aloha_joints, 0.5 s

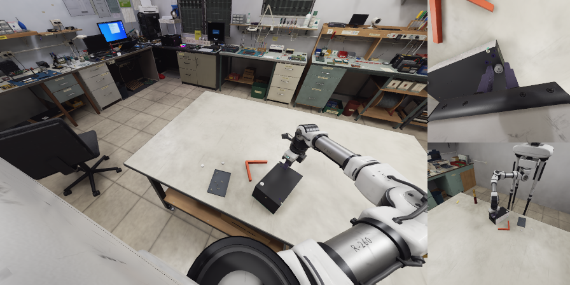R joints 52 95 -106 85 -83 74 -29, 805 -115 109, 1 0 -100, 87 -50 1, 24. Torso joints 681. Base. Head 25 45. Camera 244 35 715, 64 30 -70, 43 -90 0
[0.910, 1.662, -1.853, 1.477, -1.452, 1.298, -0.509, 0.22, 0.681, 0.000, 0.000, 0.000, 0.442, 0.782]

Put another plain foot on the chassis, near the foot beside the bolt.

[0.912, 1.681, -1.838, 1.488, -1.437, 1.315, -0.503, 0.22, 0.681, 0.000, 0.000, 0.000, 0.440, 0.783]
